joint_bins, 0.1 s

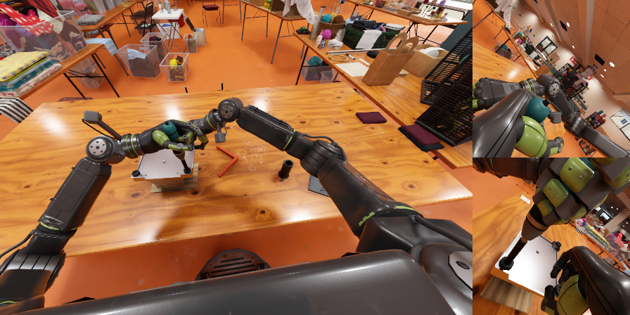R joints 63 14 -62 79 82 -57 -29, 511 101 165, 4 25 -97, 16 95 25, 5, tips 18 33 107, 18 62 108, 7 43 74, -10 40 66, -21 39 59. L joints 27 41 -24 110 123 -53 28, 397 62 318, -50 -87 -1, -87 50 -3, 21, tips 14 -22 124, 15 -71 125, 6 -44 74, -10 -37 71, -21 -33 68. Torso joints 408. Base. Head -8 52. Camera 97 -9 611, 61 -8 -79, -14 -99 0

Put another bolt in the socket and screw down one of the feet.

128 128 128 128 128 128 128 14 128 128 128 128 128 128 128 128 128 128 128 128 128 128 128 128 128 128 127 128 128 127 53 128 128 128 128 128 128 128 128 128 128 128 128 128 128 128 128 128 128 128 128 128
